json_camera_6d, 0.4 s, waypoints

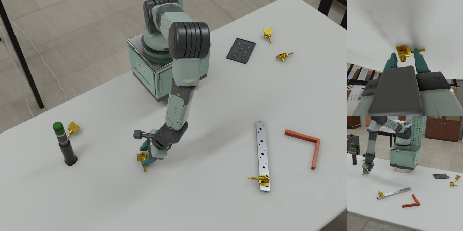R -104 147 1462, -47 47 75, 16 88 -45, 47. Camera 1276, 0 -61 -79
{"arm": {"position": [-0.104, 0.147, 1.462], "rotation": [0.868, 0.094, 0.488, 0.156, 0.880, -0.448], "gripper": 0.047}}

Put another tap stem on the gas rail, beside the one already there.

{"arm": {"position": [-0.105, 0.147, 1.464], "rotation": [0.865, 0.092, 0.493, 0.165, 0.876, -0.454], "gripper": 0.007}}
